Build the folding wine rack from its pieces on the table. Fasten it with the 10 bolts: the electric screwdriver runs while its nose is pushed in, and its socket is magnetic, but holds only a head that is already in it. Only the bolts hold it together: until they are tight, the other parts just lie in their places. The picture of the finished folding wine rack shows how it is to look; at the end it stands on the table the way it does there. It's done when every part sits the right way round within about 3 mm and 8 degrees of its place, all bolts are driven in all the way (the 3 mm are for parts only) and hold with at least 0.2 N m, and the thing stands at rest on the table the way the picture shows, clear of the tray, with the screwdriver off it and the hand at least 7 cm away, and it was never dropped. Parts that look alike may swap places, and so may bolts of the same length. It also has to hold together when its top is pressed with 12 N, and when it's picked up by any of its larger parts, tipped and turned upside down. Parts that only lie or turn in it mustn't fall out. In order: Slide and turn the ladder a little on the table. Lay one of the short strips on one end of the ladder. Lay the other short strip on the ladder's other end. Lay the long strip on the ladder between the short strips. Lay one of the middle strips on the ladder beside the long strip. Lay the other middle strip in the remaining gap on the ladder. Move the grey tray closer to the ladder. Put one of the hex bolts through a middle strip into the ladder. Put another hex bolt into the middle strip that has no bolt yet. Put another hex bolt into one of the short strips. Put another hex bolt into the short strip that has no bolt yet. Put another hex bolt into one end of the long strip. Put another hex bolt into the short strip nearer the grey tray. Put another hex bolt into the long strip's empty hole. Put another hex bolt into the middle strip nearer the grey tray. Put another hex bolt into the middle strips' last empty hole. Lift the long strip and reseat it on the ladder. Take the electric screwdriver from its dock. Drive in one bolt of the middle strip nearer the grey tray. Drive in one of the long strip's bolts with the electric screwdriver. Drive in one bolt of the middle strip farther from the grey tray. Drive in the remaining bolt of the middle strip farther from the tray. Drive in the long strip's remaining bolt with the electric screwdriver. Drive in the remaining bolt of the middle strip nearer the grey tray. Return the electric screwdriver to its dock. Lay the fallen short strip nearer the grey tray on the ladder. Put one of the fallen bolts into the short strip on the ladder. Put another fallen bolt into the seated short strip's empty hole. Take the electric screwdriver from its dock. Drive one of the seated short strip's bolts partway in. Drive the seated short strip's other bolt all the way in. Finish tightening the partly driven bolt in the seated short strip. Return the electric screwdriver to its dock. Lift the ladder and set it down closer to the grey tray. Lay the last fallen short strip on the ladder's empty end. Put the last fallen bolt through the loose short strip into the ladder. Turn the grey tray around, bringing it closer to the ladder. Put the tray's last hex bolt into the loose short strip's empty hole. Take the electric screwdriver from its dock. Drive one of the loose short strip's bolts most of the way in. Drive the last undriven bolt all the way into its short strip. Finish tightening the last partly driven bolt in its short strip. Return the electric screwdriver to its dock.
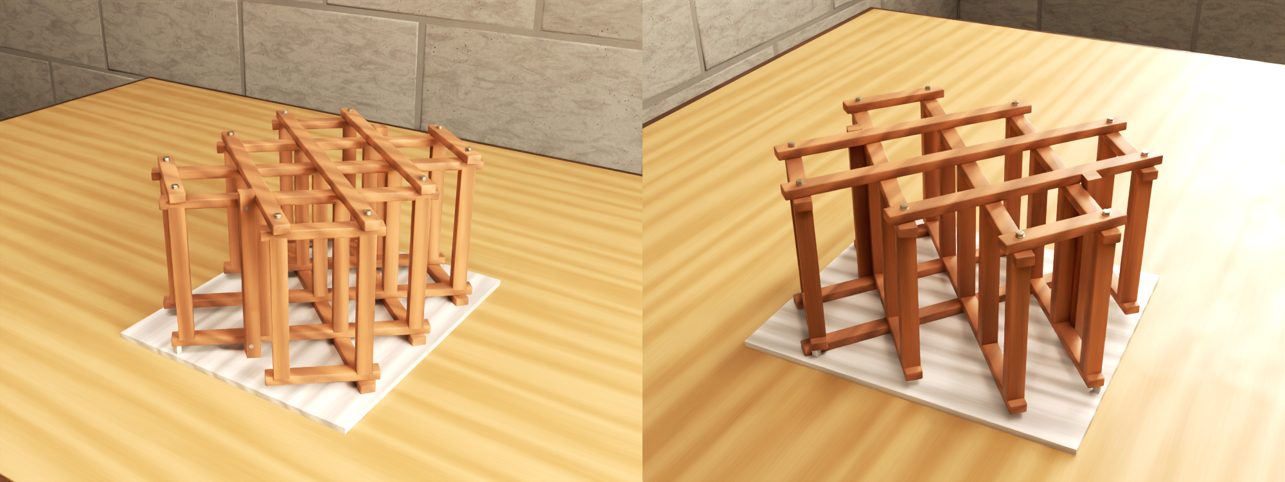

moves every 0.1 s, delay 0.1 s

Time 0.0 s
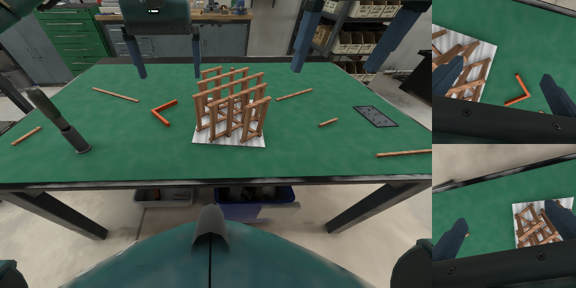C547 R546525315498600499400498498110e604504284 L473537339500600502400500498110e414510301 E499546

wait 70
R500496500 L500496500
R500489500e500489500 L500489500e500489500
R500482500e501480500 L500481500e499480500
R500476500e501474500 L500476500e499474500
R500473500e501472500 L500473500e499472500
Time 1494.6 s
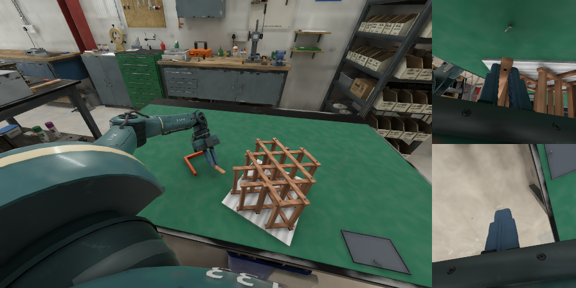C538 R613578245500600502538498593003e618540173 L497624371536575444585499553014e438560342 E542538

R492501512502506508538 L502480499501506492500
R487503520504510514500 L504467498502509486500
R481503525505513518500 L504456498503512482500
R478502529506515521500 L504450497504514479500
R477502532505516523500 L505450496505514478500
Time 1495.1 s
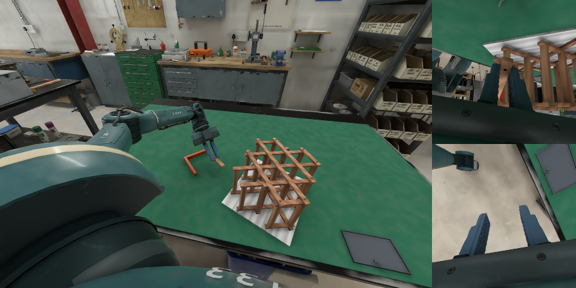C538 R608579253482598508550502586048e619541177 L498611370542569441589482541014e434557342 E542538

R477502533503516524500 L508452494505513477500
R477501532502515524500 L515460489505512477500
R477501531501514524500 L523470482506512477500e493496498
R478501531500513525500e500512516 L531480475507511477500
R478500532499513526500 L537487470508510476500
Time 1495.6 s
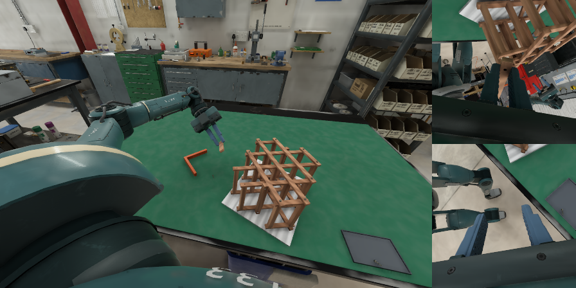C538 R595580270448582523568524570050e620548185 L504589365553556436580443517014e429553341 E542538

R479499531498512525500 L540491468508509476500
R479500531497510526500 L541492467508508476500
R480499532496509526500 L541491467509507476500
R481500532495508527500 L541491467510507476500
R480499531495507527500 L540491468510506476500
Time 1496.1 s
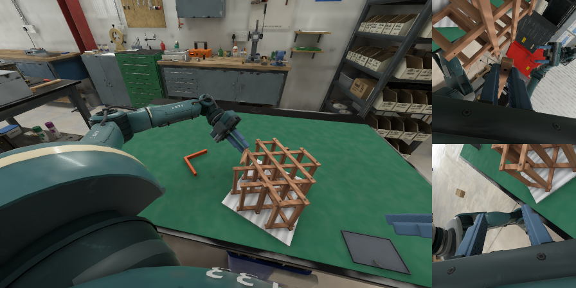C538 R584580287421551534561558554050e619557196 L525583348563540434549413494014e429557340 E542538

R480499531495506527500 L541492468510505476500
R480498530493505528500 L540492468511504476500
R481497528492503531500 L540491469511503477500
R481498524495502524500 L537491471511502478500
R482500519498501511500 L534492473510501480500
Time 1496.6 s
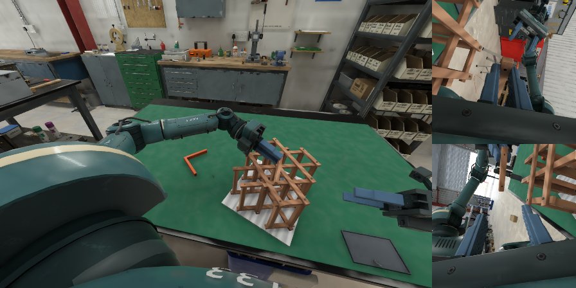C538 R575579302409515538531585542050e612571210 L544579333570525433510404475014e437565340 E542538

R485500511 L525494480507500485500
R490501505 L515496487505500491500
R495501502 L507498495503500495500
hold
hold
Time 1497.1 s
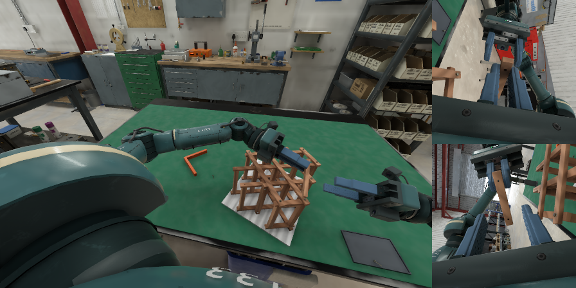C538 R567578309408501539517591539050e609574215 L558576322575514435483410461014e444572339 E542538

R500500500 L500500500
hold
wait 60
R500500500500500500486
R499500501
R496500502
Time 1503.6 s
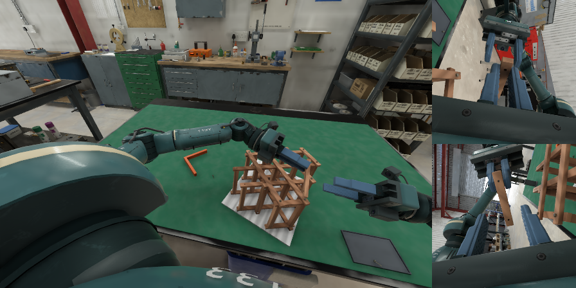C538 R567578309408501539518590539043e609574215 L558576322575514435483410461014e444572339 E542538

R491500504
R485500506501500500500
R482500507
R481500508e498500506
R482500507
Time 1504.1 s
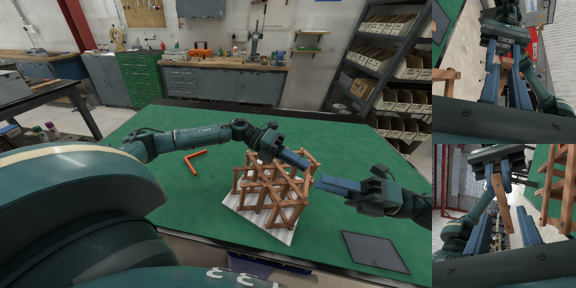C538 R560579312408501539518590540036e608575217 L558576322575514435483410461014e444572339 E542538

R486499506
R491500503
R495500502
R497500501
hold
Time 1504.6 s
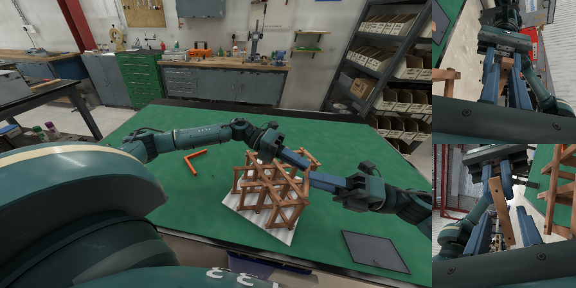C538 R555578314408501539518590540036e607575219 L558576322575514435483410461014e444572339 E542538

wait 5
R500500500500500500464
hold
hold
hold
hold
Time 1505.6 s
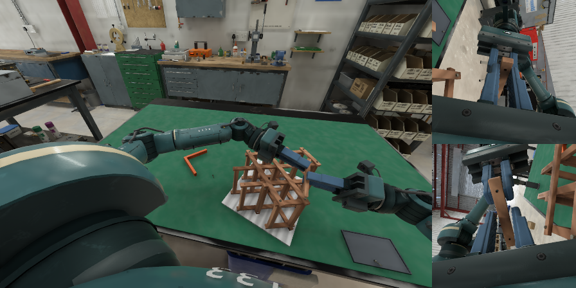C538 R555578314408501539518590540022e607575220 L558576322575514435483410461014e444572339 E542538

R500500500
hold
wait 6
L500500500500500500523
hold
hold
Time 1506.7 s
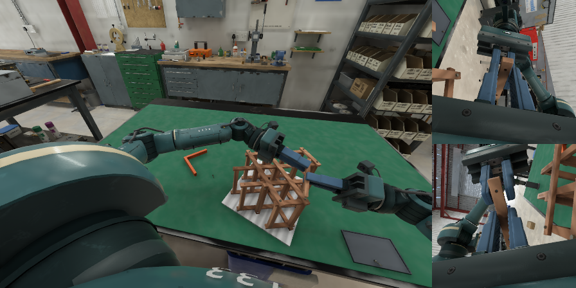C538 R555578314408501539518590540013e607575220 L558576322575514435483410461022e444572339 E542538

hold
hold
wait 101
R500501500499500497500 L498500501
R499502500499500494500 L496500503
R497505500497500487500 L490498508
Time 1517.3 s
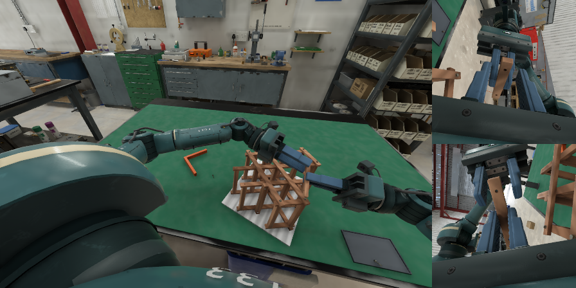C538 R555578314408501539518590539013e607575220 L558576322575514435483410461037e444572339 E542538

R495508500494500480500 L485497512
R494510499493499474500 L481497515
R494511498492499472500 L479497516500500501500
R495511498492499471500 L477500515506500508500
R496510499492498470500 L475503512513500516500
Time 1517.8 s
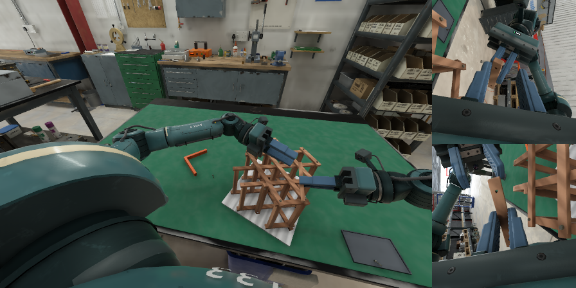C538 R552582314413534536546583532013e612560222 L551575327575514435483409461037e438570339 E542538

R496510498492498470500 L473504510517501521500
R497509498491498471500 L473506509517500522500
R497509498491497471500 L472505509517500522500
R497508498491497472500 L472505510517500522500
R498508497490497472500 L472504511518500522500
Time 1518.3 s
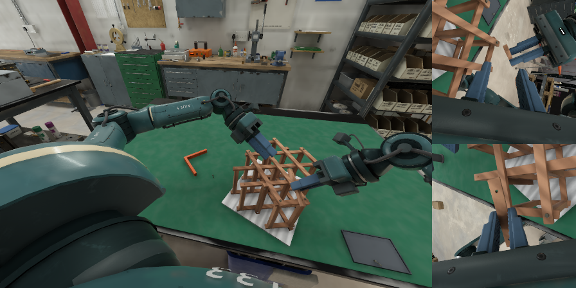C538 R550588313448582523585548523013e609537233 L535576334562556445513423437037e430555340 E542538

R499507497490497471500e468462531 L471504511518500522500
R499505497491497473500 L471503510518500522500
R499503498491497476500 L470503510518499522500
R500503498493498483500 L471502510518499522500
R500502499496499490500 L471501511517500522500
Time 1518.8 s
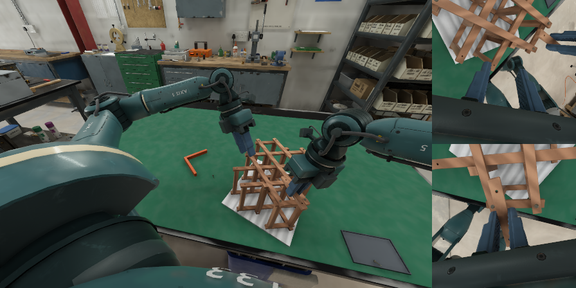C538 R549592312492600504597506523013e593521248 L520578340533590470538459417037e430547342 E542538

R500501499498499495500 L473499510516500520500
L476499509514499517500
L482499506510500513500
L490500504506500508500
hold
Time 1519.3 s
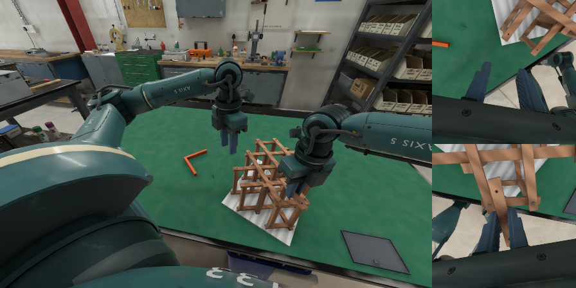C538 R549592311503600500597497525013e589519251 L507578344502600496547496412037e433544343 E542538

L499500500
hold
hold
L500500500
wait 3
B500502500
B500508500
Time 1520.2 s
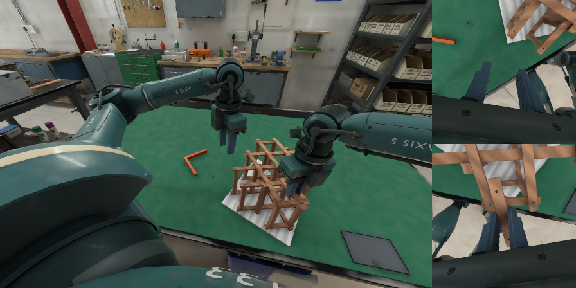C538 R549592311502600500597498525013e589519251 L506578345499600499547499412037e434544343 E542538

B499515500
B499521500
R498500501500500500500 B498526500
B498530500
B498533500
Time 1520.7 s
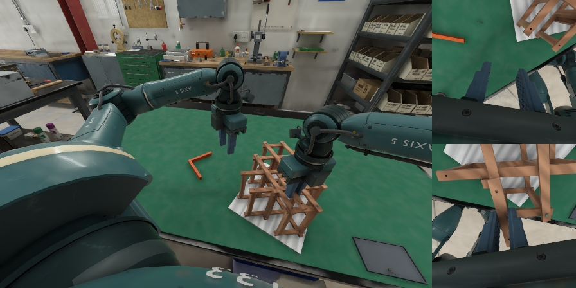C538 R549592311502600501597498525013e589519251 L506578345499600499547499412037e434544343 E542538

R500500500 B498535501
B498535501
B498534500
B498533500
B499529500
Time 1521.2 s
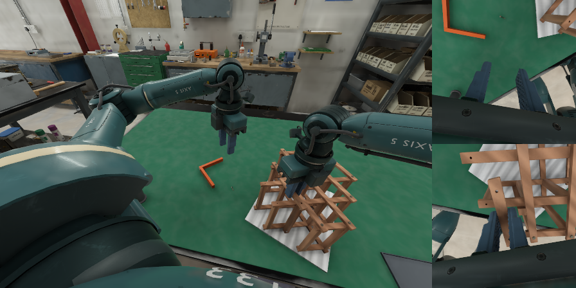C538 R549592311502600501597498524013e589519251 L506578345500600499547499412037e434544343 E542538

B499525500
B499519500
B499513500
B500507500
hold
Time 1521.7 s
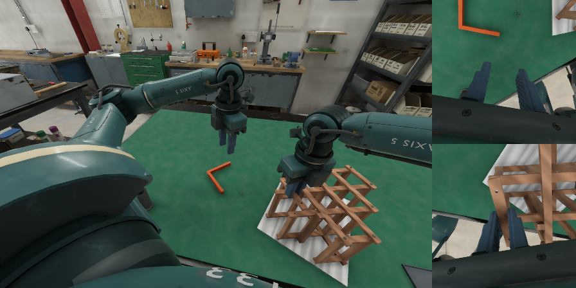C538 R549592311502600500597498524013e589519251 L506578345500600499547499412037e434544343 E542538

hold
hold
hold
hold
hold
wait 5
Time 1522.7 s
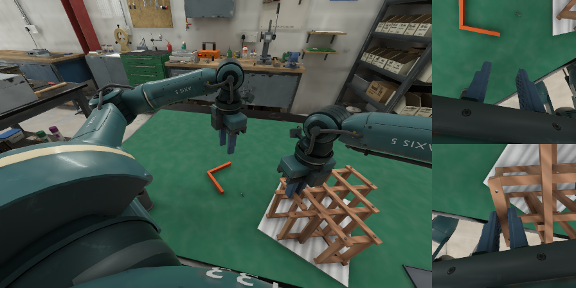C538 R549592311502600501597498524013e589519251 L506578345500600499547499412037e434544343 E542538

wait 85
R500501500
R500503500
R500507500
R500513500501500500500
R500517501
R500518501501500501500
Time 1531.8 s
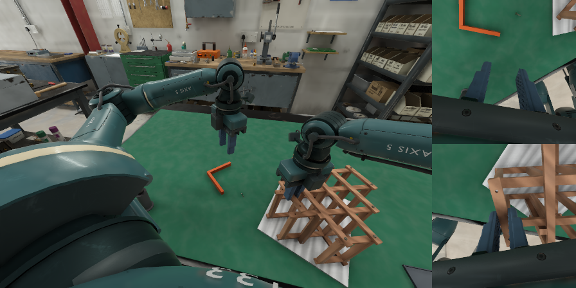C538 R549597311502600501597498524013e589520252 L506578345500600499547499412037e434544343 E542538

R499515501
R500512500
R500508500
R500504500
hold
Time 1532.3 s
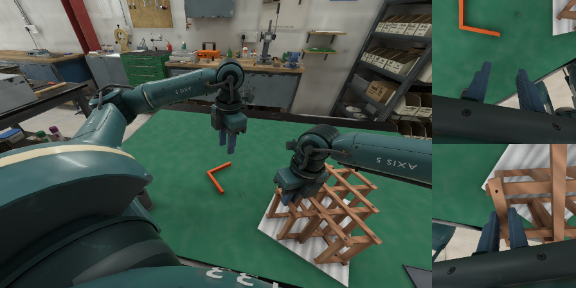C538 R549603312501600502597498524013e589524253 L506578345500600499547499412037e434544343 E542538

R500501499
hold
hold
hold
hold
hold
hold
hold
R500501500
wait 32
R500501500500500500521
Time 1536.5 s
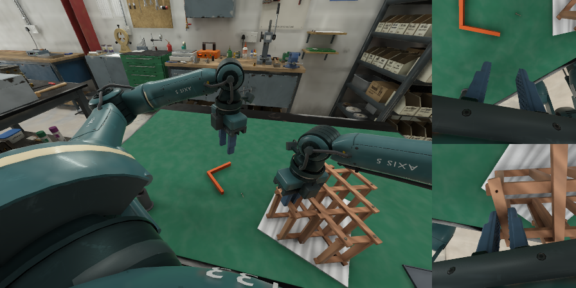C538 R549603312501600502597498524013e590525253 L506578345500600499547499412037e434544343 E542538

hold
hold
hold
hold
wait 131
L500500500500500500479
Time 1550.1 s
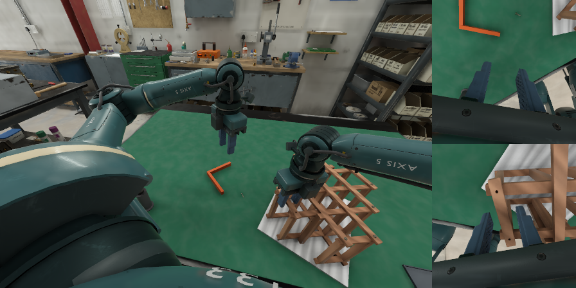C538 R549603312501600502597498524034e589525253 L506578345500600499547499412037e434544343 E542538

R500497500 L501503501499502500500
R500493500 L502506502497506499500
R500485500 L504513503495512497500
R501478499 L505519504492517496500
R504475495 L507524505490522494500
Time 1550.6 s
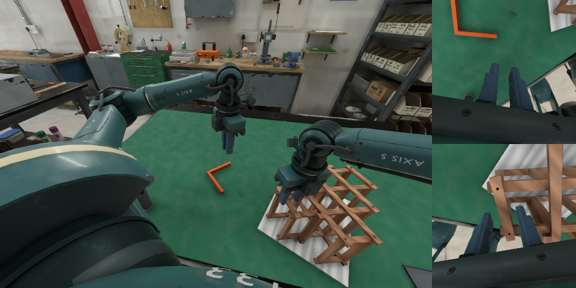C538 R549599312501600502597498524034e590523252 L507582346502600493536493407016e434545343 E542538

R510477489 L509527505490525493500
R519482480 L509528506490525491500
R528487472 L508527506490525490500
R533491466499499500500 L508526506490525489500
R536493464 L509527506491525488500
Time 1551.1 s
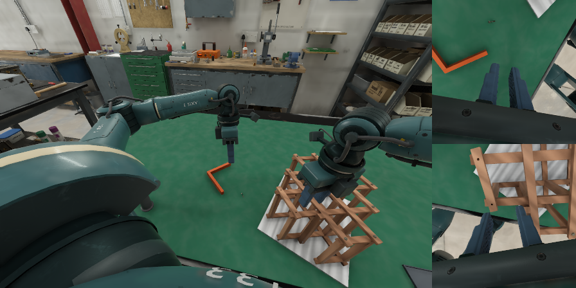C538 R558589302501600503597498525034e597516242 L512596349508596472490473404016e435551343 E542538

R537493463499499500500e525492458 L508527506492524487500
R538493462499499499500 L508527506492524486500
R537493461499499499500 L508526507492523484500
R536494462499499500500 L508526507492522484500
R537494463499499500500 L508527507493522483500
